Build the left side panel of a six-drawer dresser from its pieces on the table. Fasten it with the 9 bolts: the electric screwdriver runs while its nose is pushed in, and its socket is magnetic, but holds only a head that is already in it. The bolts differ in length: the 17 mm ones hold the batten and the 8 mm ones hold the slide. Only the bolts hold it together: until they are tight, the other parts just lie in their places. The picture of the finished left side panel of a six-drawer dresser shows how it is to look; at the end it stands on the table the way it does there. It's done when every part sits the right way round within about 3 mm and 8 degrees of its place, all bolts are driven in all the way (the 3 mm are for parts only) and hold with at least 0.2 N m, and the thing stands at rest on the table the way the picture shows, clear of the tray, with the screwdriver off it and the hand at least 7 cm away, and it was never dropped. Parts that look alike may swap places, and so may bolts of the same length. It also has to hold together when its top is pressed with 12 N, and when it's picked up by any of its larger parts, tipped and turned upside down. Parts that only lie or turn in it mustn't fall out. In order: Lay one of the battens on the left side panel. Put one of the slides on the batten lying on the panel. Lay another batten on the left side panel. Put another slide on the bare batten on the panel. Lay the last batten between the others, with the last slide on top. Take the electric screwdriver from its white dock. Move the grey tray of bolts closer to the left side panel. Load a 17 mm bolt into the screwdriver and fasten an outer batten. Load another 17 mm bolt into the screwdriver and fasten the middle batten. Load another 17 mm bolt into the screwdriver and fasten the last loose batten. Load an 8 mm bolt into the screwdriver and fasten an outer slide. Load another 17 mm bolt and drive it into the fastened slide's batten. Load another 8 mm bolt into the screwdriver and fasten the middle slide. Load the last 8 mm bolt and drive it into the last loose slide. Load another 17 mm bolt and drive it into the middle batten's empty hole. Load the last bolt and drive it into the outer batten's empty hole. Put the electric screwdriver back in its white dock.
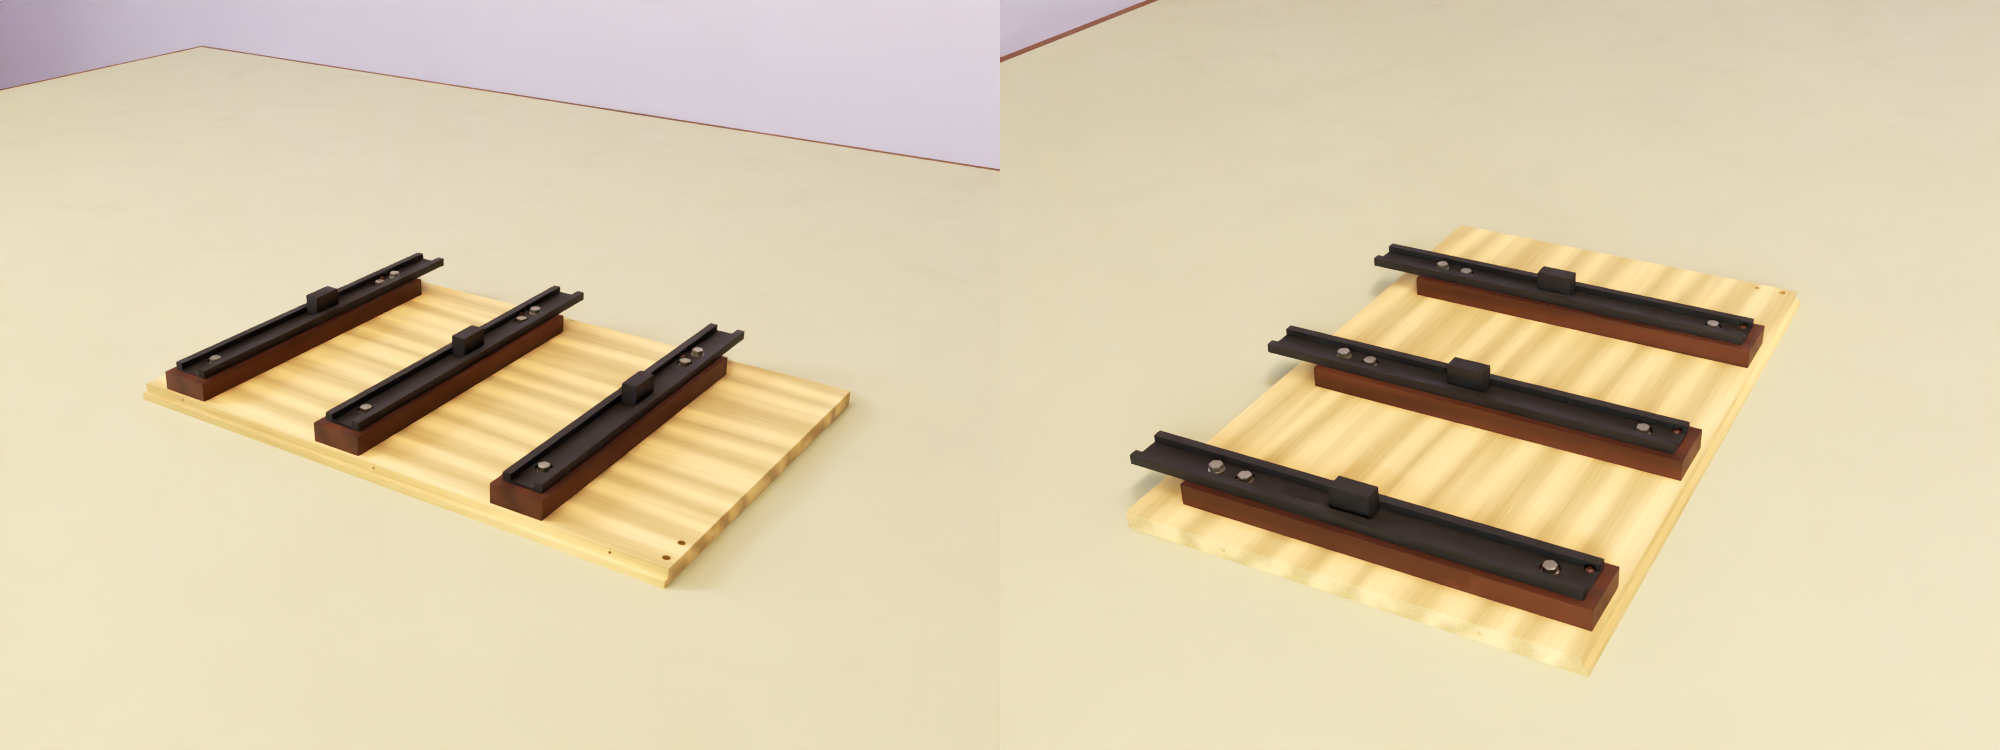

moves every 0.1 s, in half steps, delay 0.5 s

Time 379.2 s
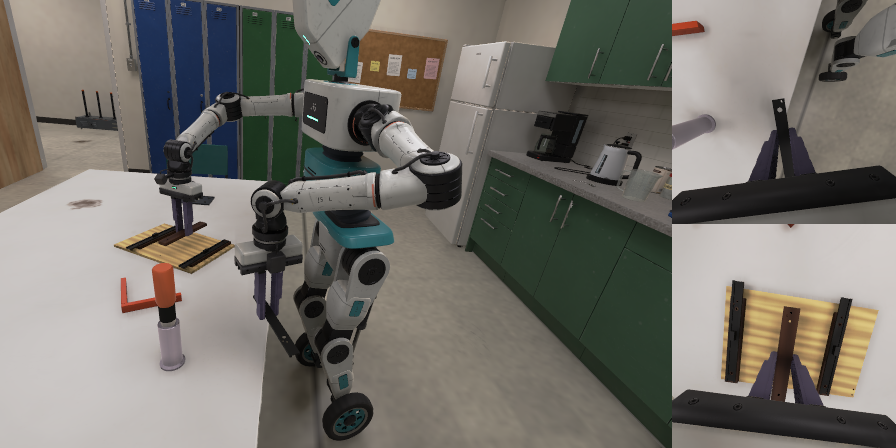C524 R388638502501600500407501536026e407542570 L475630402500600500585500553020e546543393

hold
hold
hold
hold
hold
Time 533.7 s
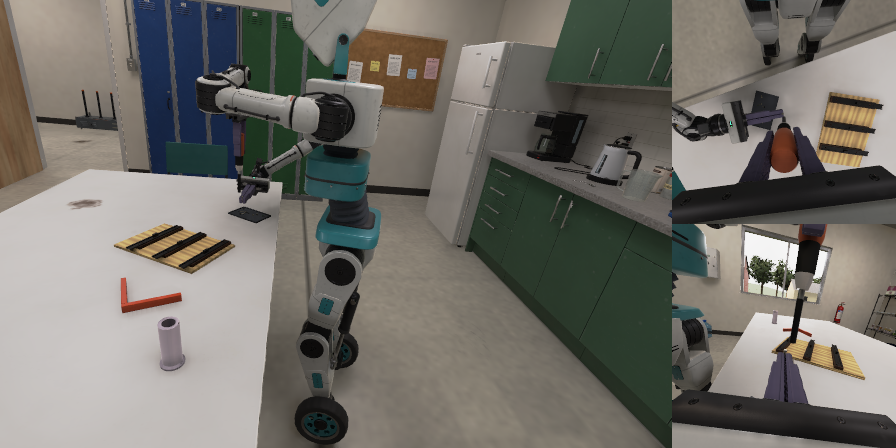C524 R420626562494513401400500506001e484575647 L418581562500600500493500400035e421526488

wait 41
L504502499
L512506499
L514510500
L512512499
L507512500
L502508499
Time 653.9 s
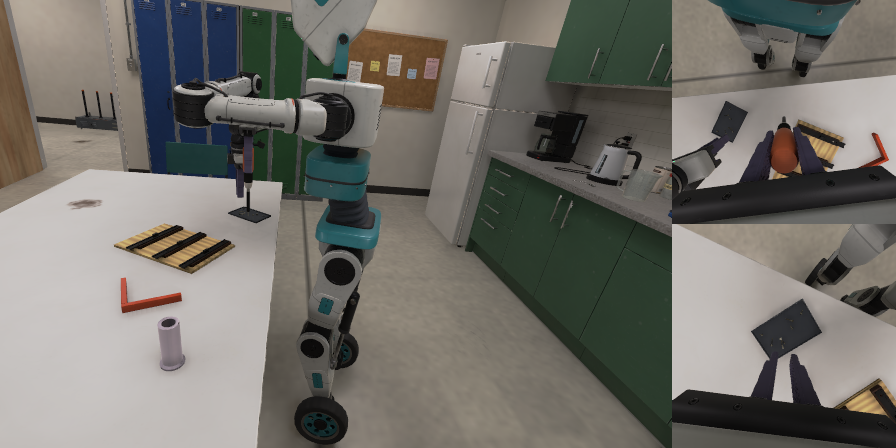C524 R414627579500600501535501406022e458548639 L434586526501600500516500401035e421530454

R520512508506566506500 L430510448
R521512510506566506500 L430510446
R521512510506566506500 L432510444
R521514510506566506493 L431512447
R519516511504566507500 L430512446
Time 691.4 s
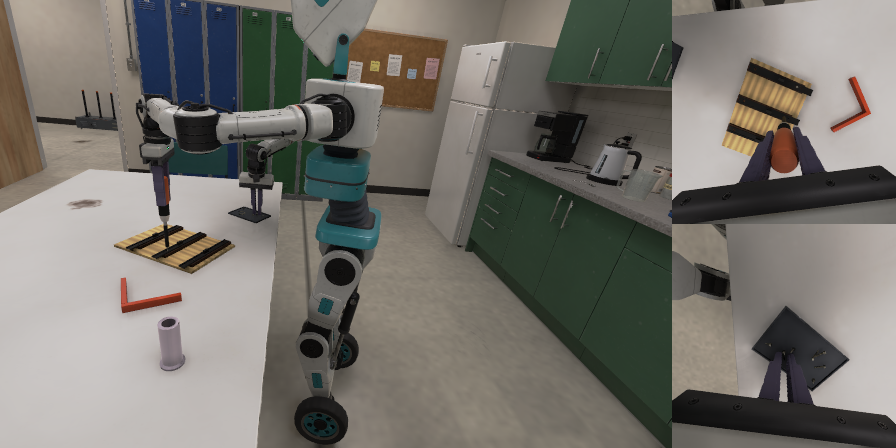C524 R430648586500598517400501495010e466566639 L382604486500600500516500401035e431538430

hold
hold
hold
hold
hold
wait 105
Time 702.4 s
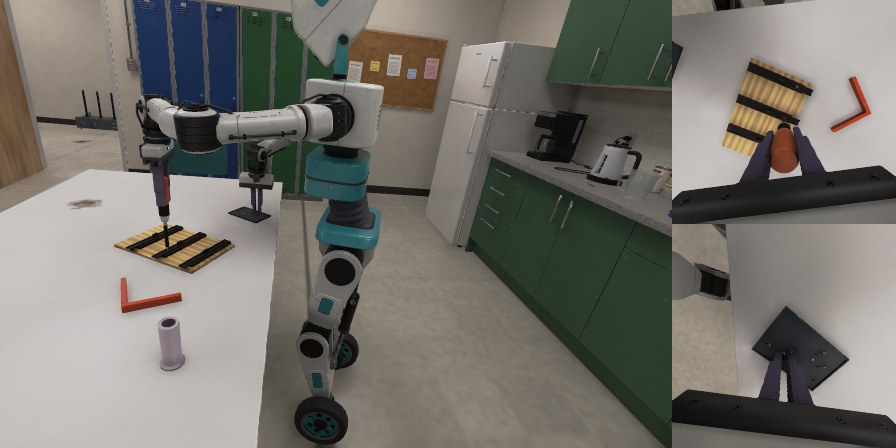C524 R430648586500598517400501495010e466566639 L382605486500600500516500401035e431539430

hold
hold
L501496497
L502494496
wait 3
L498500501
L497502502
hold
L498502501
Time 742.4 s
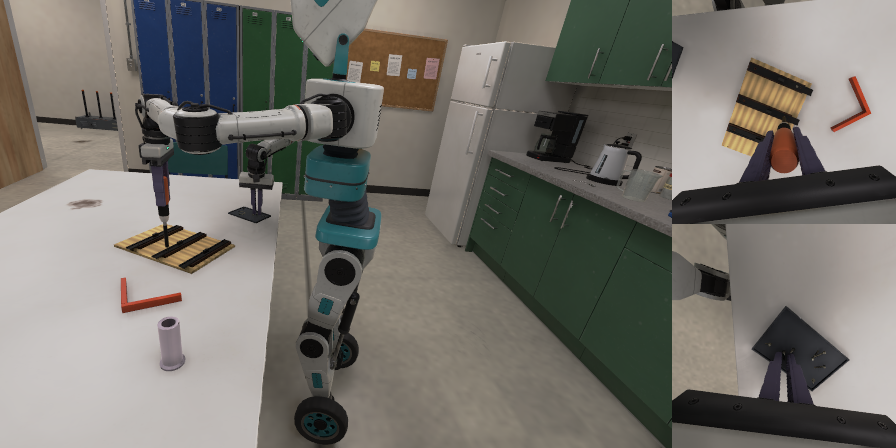C524 R430648586500598517400501495010e466566639 L382605486500600500516500401035e431539430

hold
hold
hold
hold
hold
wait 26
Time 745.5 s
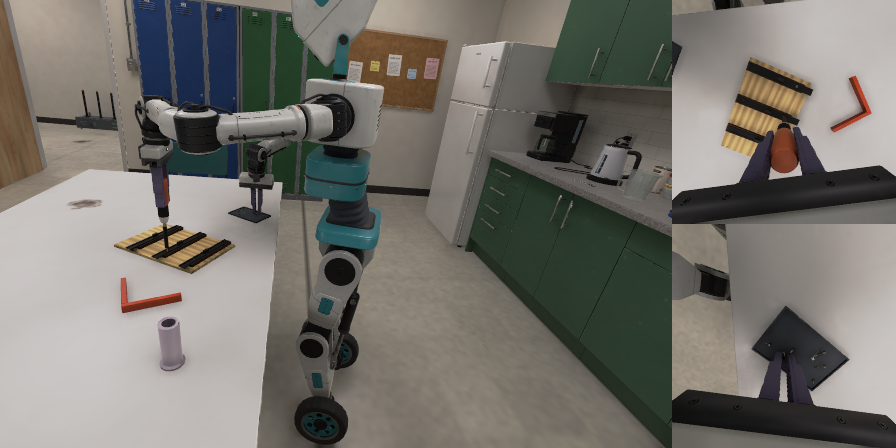C524 R430648586499599517400500495010e466565639 L381605485500600500516500401035e431539430

hold
hold
hold
hold
hold
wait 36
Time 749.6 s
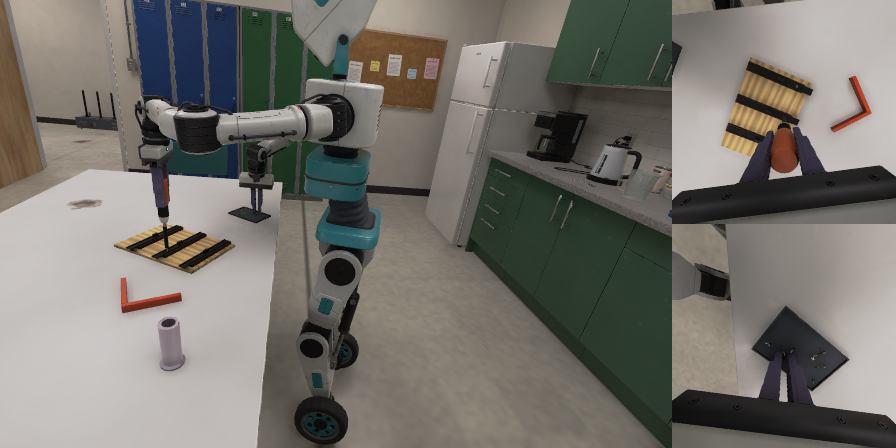C524 R430648586499599517400500495010e466565639 L381605485500600500516500401035e431539430

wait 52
R501502502 L500500500
R499498503 L500502500
R499496503 L500508500
L500510500
L500512500
R501504502 L501514502
L501518502
R500504500 L500516500
L502516499
hold
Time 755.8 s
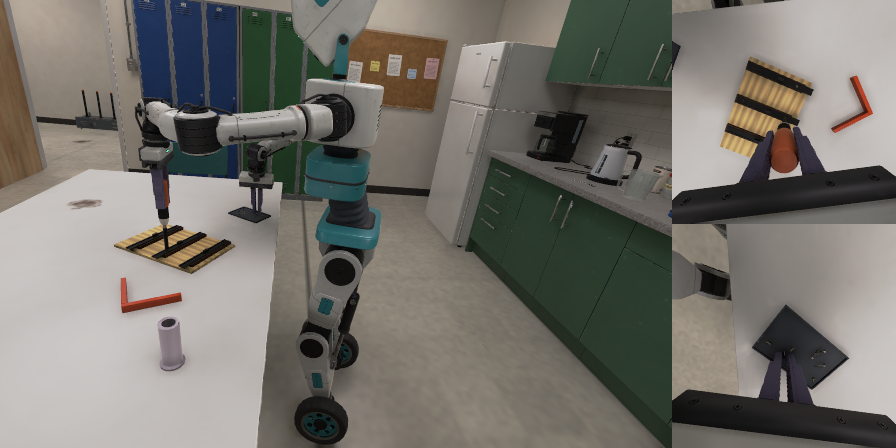C524 R430647587500599517400500495010e466565639 L381607486500600500516500401035e431540430

R499502498500500500490
hold
hold
R497502499
L500516500
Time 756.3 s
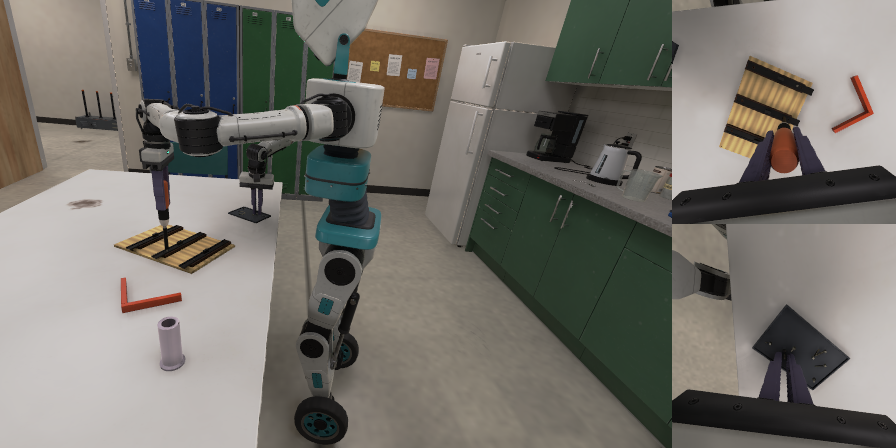C524 R430648587499598517400500495010e466565639 L382608486500600499517499401035e431540430

hold
hold
R498502501
hold
hold
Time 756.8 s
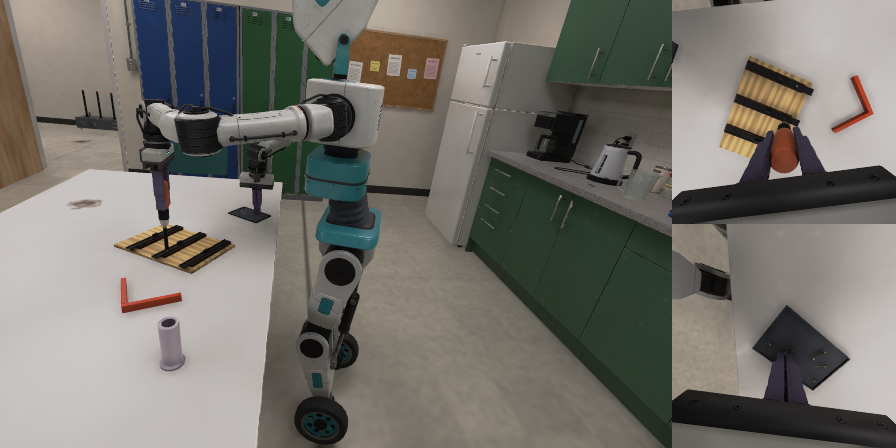C524 R430648586499598517400500495001e466565639 L382608486500600499517499401035e431540430

hold
hold
hold
hold
hold
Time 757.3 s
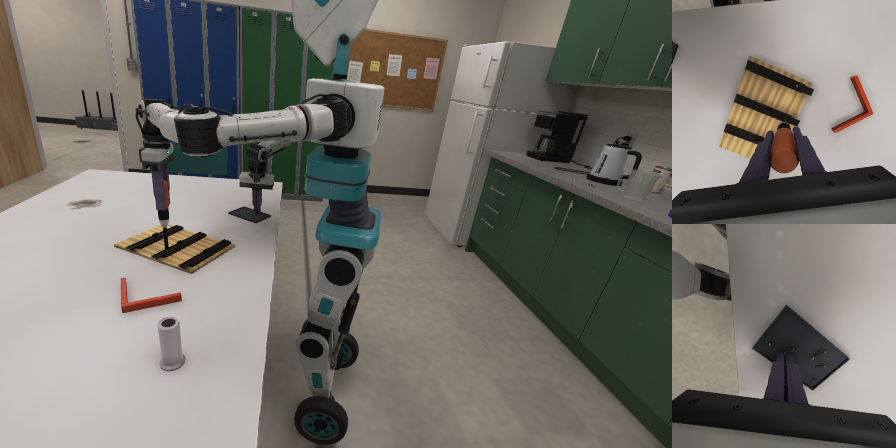C524 R430648587499599517400500495001e466565639 L381608486500600499517499401035e431540430

hold
hold
hold
hold
hold
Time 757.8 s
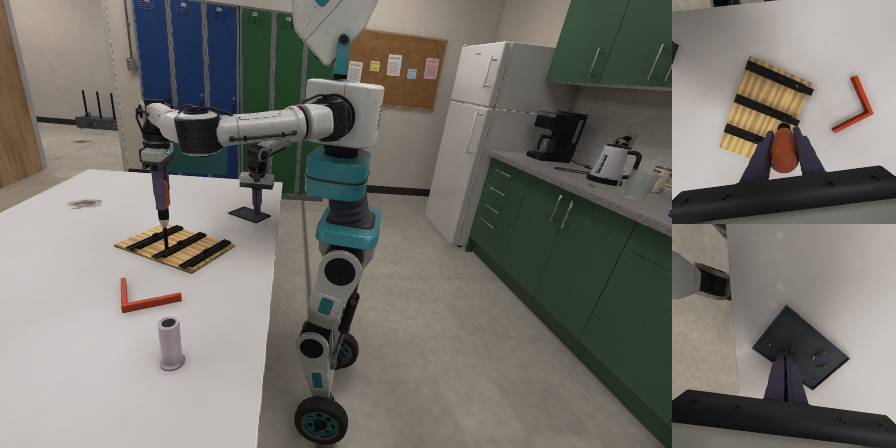C524 R430648587499599517400500495001e466565639 L381608486500600499517499401035e431540430

hold
hold
hold
hold
hold
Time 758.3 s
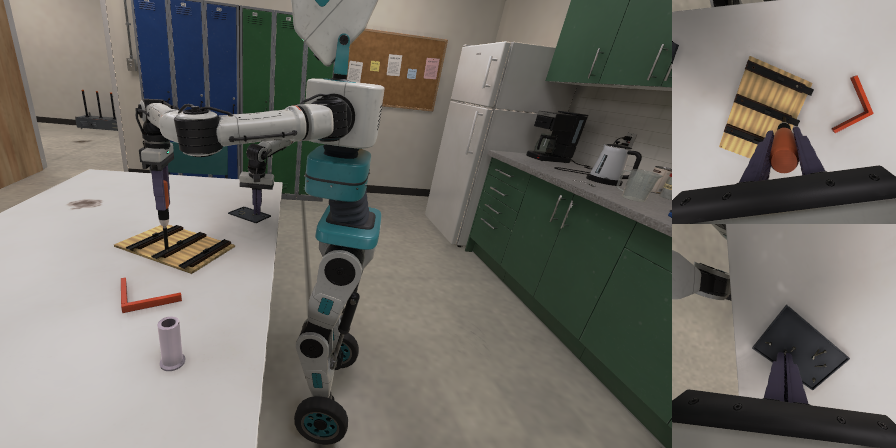C524 R430648587499598517400500495001e466565639 L381608486500600499516499401035e431540430

hold
hold
hold
hold
hold
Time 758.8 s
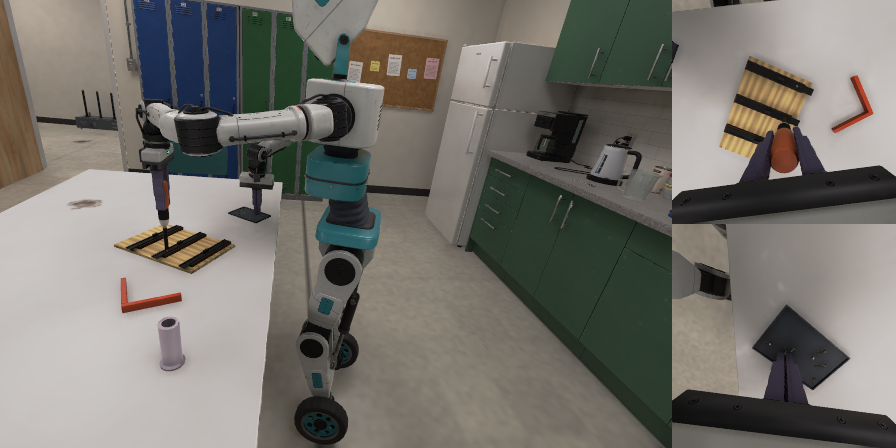C524 R430648587499598517400500495001e466565639 L381608486500600499517499401035e431540430

hold
hold
hold
hold
hold
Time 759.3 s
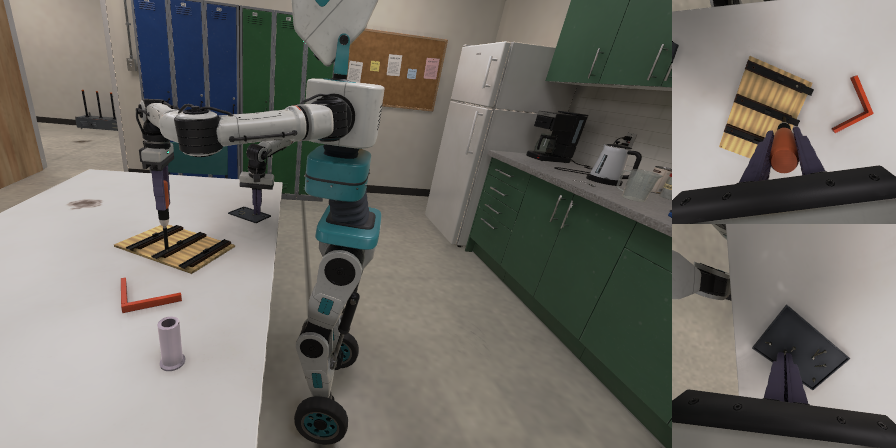C524 R430648587499598517400500495001e466565639 L381608486500600499516499401035e431540430

hold
hold
hold
hold
hold
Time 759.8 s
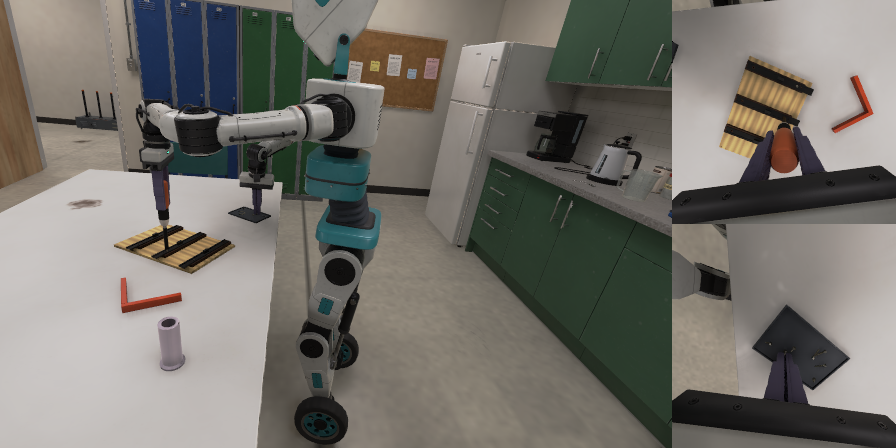C524 R430648587499598517400500495001e466565639 L381608486500600499516499401035e431540430

hold
hold
hold
hold
hold
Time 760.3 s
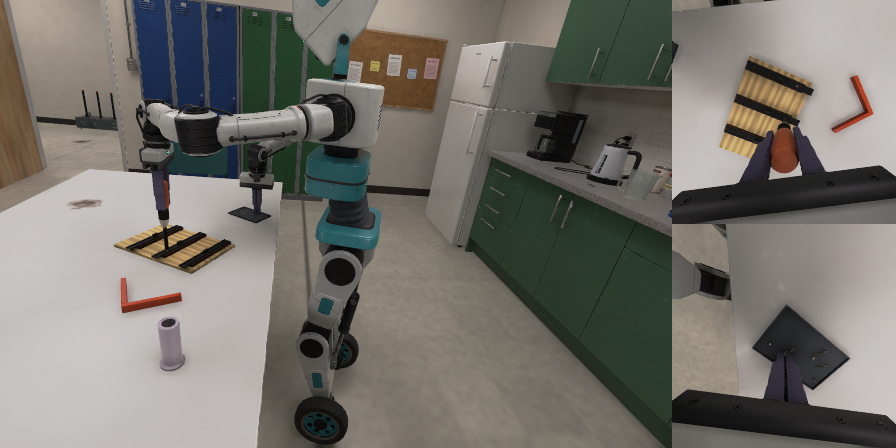C524 R430648587499598517400500495001e466565639 L381608486500600499516499401035e431540430

hold
hold
hold
L502510499
L504502499e503492493
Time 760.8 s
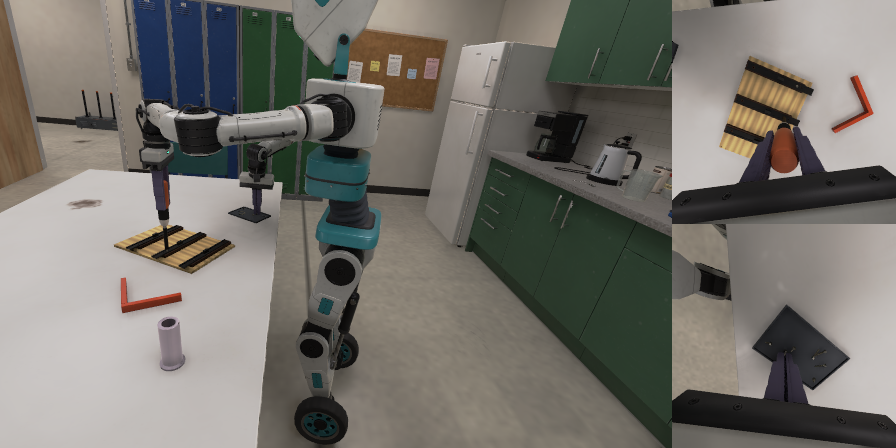C524 R430648587499598517400500495001e466565639 L381608486500600499516499401035e431540430

L504498499
hold
L503510501
L500514500
L500518500
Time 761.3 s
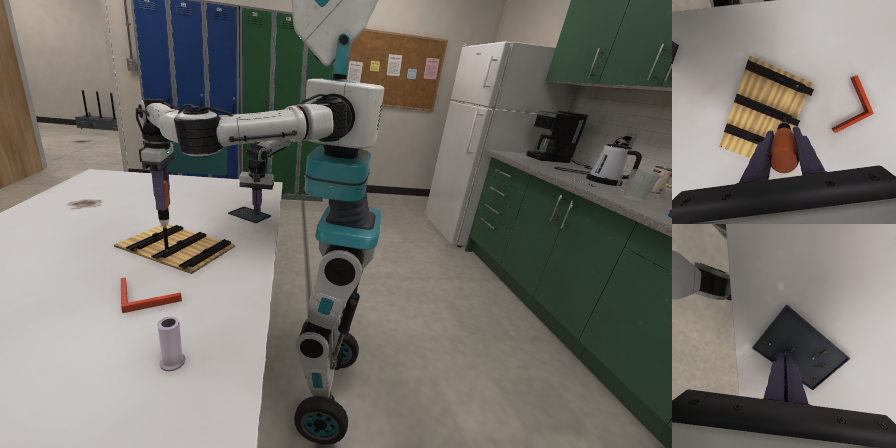C524 R430648587499598517400500495001e466565639 L381608486500600499516499401035e431540430

L500520500
L500520500
hold
hold
hold
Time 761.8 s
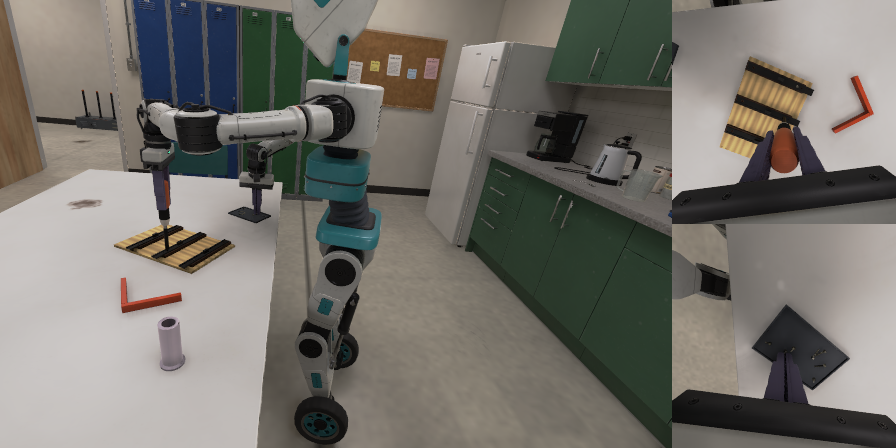C524 R430648587499598517400500495001e466566640 L382608486500600500516500401035e431539430

hold
hold
hold
hold
hold
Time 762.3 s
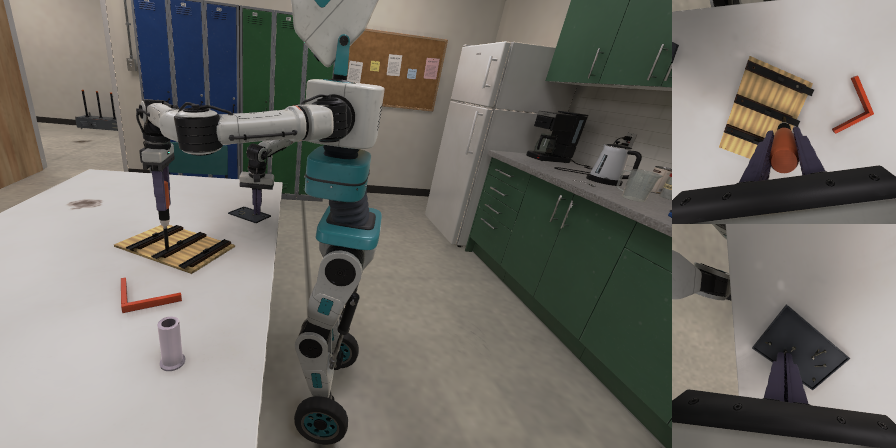C524 R430648587499598517400500495001e466566640 L382608486500600499517499401035e431539430

hold
hold
hold
hold
hold
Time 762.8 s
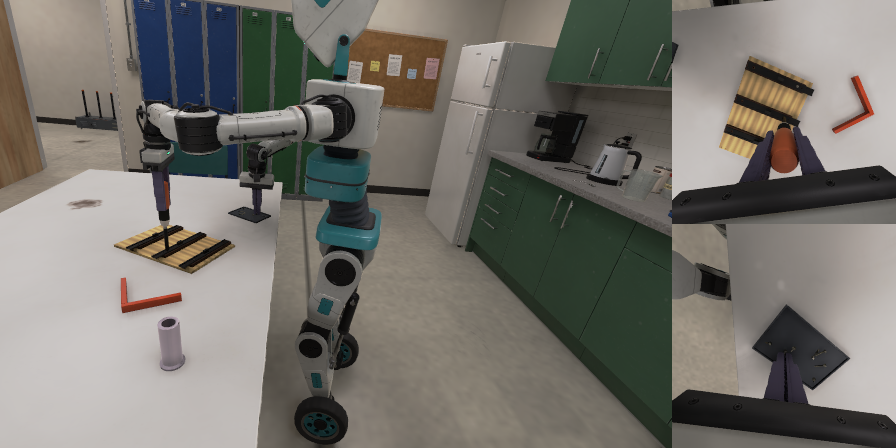C524 R430648587499598517400500495001e466566640 L382608486500600499517499401035e431539430

hold
hold
hold
hold
hold
